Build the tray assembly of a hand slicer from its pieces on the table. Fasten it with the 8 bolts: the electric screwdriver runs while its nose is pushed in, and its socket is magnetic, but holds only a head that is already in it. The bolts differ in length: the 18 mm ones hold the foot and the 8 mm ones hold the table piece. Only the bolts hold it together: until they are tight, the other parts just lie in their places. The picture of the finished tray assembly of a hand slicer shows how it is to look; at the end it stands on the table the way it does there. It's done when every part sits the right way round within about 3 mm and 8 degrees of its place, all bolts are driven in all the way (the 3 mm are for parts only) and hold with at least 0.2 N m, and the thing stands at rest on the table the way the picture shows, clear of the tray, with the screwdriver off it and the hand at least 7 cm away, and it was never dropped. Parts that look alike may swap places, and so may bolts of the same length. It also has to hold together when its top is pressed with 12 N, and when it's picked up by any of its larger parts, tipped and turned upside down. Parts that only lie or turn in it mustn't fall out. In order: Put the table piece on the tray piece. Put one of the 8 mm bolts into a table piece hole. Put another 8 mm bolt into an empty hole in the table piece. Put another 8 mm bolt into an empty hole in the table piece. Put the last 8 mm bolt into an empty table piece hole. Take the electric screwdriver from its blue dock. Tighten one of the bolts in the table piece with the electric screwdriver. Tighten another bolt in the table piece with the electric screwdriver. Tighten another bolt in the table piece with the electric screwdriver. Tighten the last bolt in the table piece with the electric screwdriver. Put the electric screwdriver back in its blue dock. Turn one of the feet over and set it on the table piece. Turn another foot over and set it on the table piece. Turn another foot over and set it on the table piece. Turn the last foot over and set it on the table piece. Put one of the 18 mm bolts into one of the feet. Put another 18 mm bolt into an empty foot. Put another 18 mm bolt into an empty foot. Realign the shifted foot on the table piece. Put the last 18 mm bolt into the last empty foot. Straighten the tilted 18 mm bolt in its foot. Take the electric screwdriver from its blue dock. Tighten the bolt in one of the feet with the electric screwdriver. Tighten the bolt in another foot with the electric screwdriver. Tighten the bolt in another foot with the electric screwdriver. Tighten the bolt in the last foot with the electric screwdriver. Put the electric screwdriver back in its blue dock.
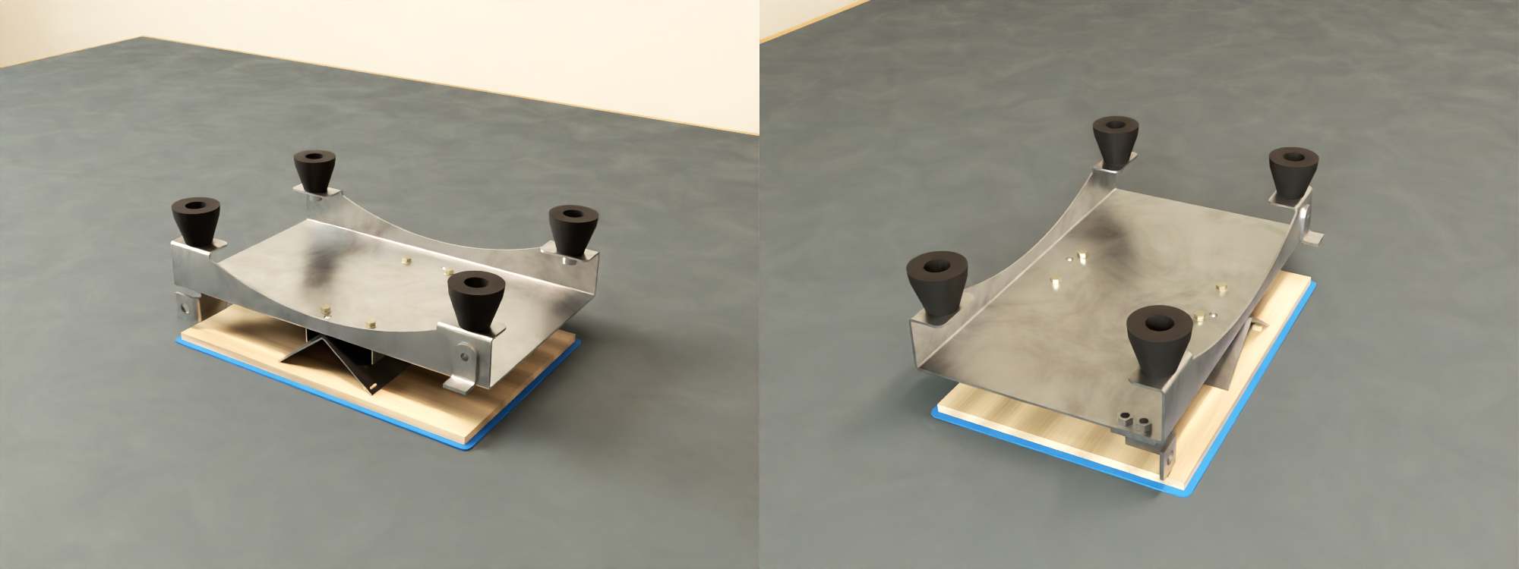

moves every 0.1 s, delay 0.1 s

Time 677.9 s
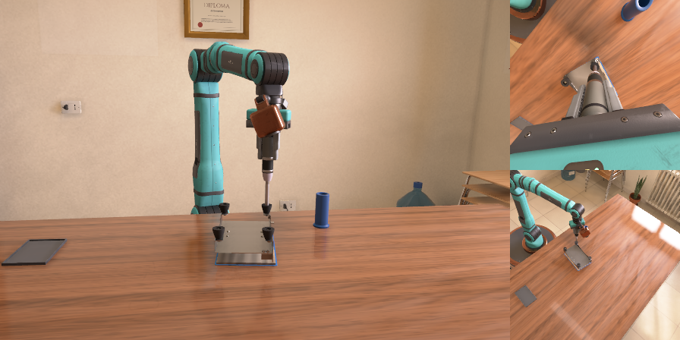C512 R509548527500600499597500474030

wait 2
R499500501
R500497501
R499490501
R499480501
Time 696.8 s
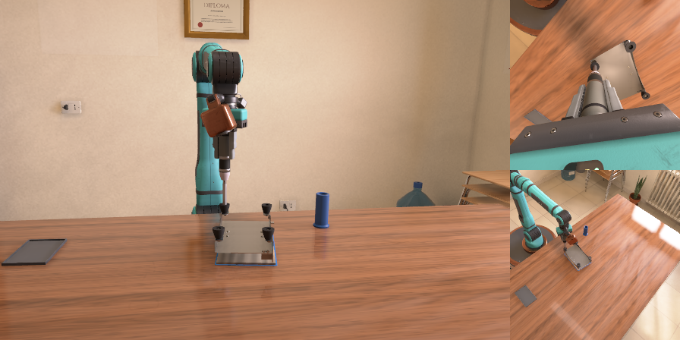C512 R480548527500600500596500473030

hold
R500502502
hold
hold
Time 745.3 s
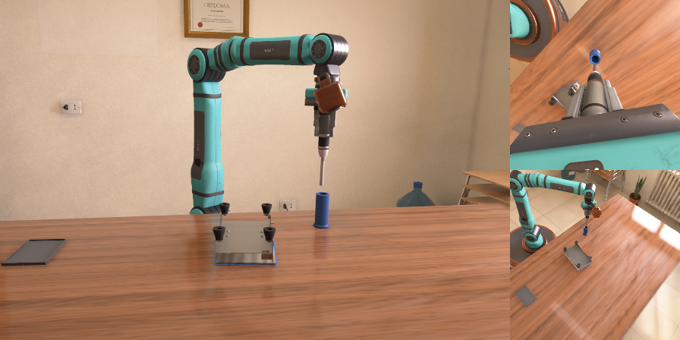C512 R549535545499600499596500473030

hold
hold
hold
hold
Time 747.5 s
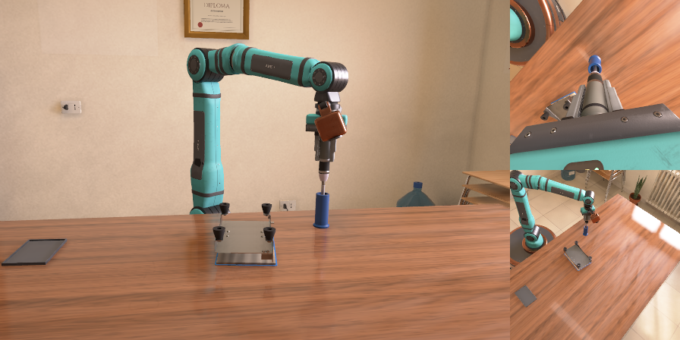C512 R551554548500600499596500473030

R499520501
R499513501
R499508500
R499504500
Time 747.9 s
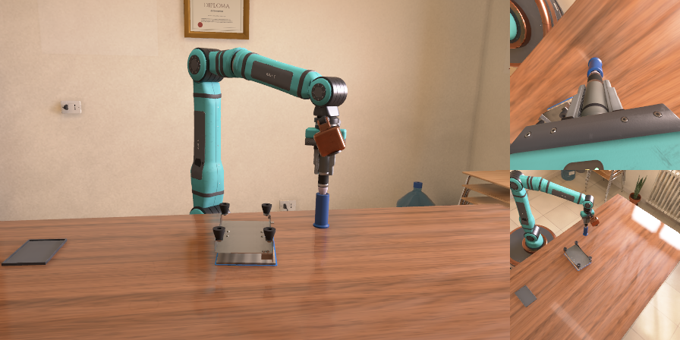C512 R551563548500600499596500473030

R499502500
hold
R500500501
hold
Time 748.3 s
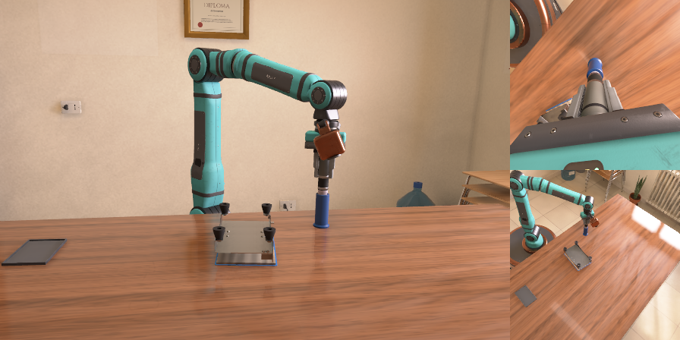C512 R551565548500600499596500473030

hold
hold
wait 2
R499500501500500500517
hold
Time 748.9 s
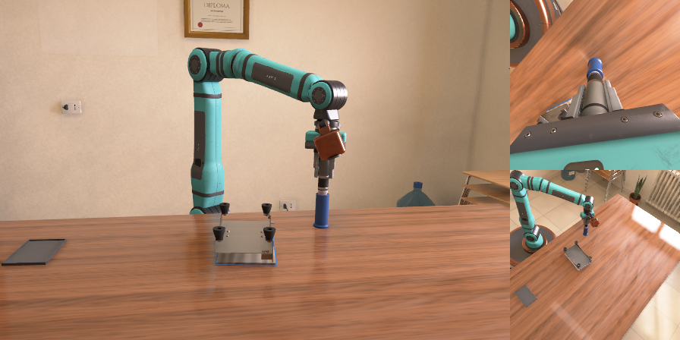C512 R551565548499600499596500473030

hold
hold
hold
hold
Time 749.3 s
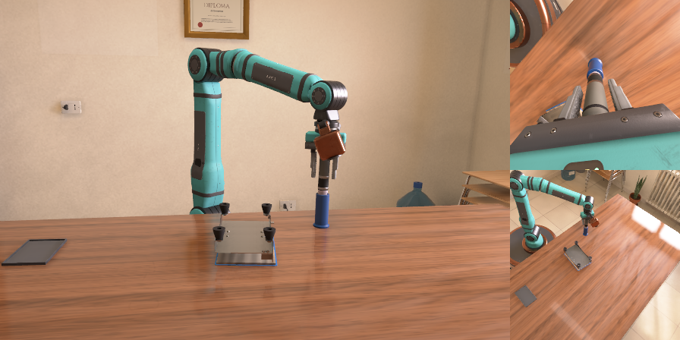C512 R551565548499600499596501473047

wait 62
R499495501
R498490501
R498480501
R499470502
R500458502
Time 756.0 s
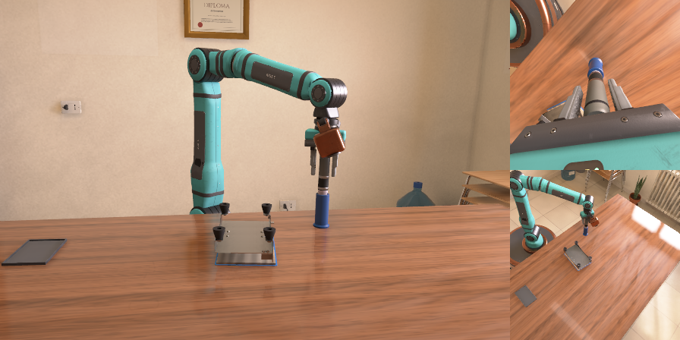C512 R550563548499600499596501473047

R500450503
R499448501
R498451500
R498462499
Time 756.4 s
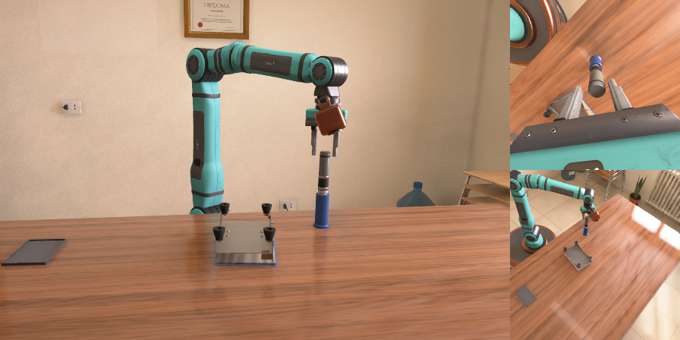C512 R550547549500600499596500473047

R499474500
R499486500
hold
R499497500
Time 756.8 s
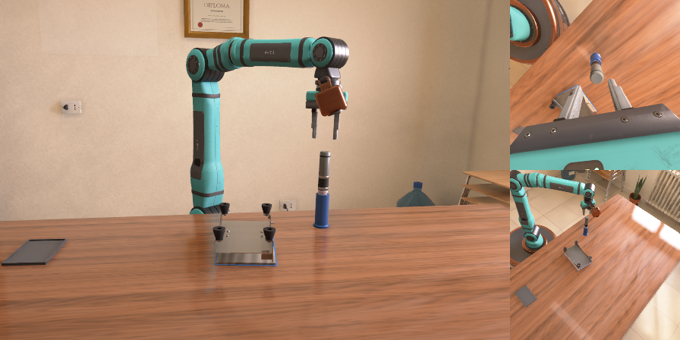C512 R550536548499600499596500473047

hold
hold
hold
hold
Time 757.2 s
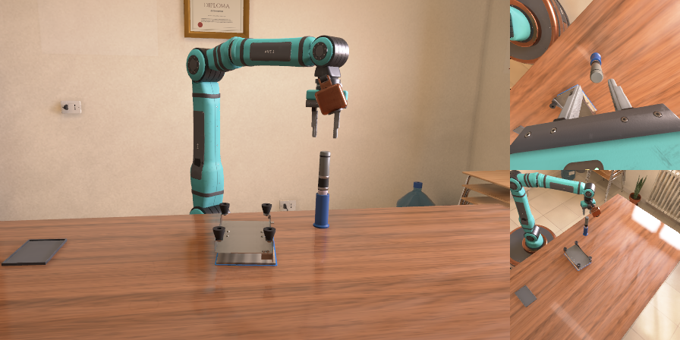C512 R550536548499600499596500473047

hold
hold
hold
hold
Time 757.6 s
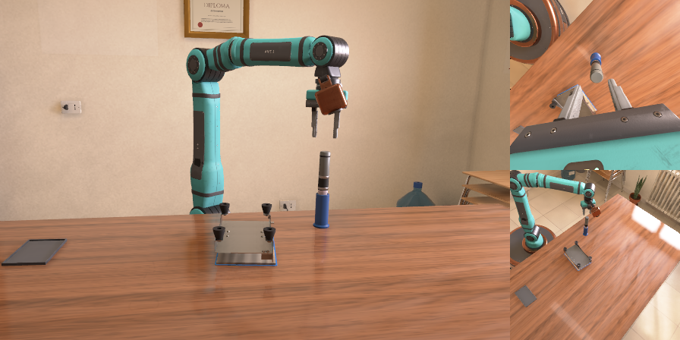C512 R550536548499600499596500473047

done
